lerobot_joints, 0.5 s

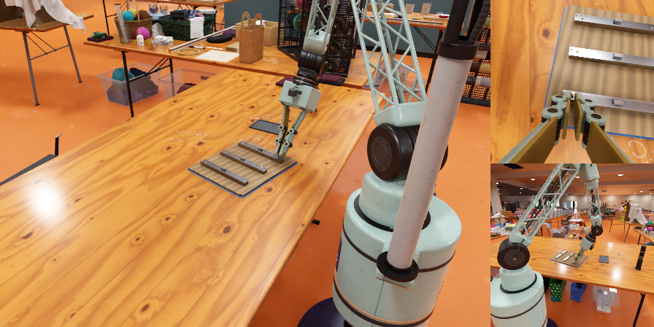R joints 47 33 131 39 40 -158, 452 -255 53, 10 46 -88, 97 -24 -1, 6. Torso joints 5. Base. Camera -7 943 728, 39 -77 -50, -89 -46 1
{"j1.pos": 46.7, "j2.pos": 33.4, "j3.pos": 130.9, "j4.pos": 38.7, "j5.pos": 39.5, "j6.pos": -157.7, "grip.pos": 3, "t1.pos": 4.8, "forward.pos": 0.0, "left.pos": 0.0, "turn_left.pos": 0.0}

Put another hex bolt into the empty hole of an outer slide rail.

{"j1.pos": 46.8, "j2.pos": 33.7, "j3.pos": 131.0, "j4.pos": 39.0, "j5.pos": 39.1, "j6.pos": -158.3, "grip.pos": 0, "t1.pos": 4.8, "forward.pos": 0.0, "left.pos": 0.0, "turn_left.pos": 0.0}
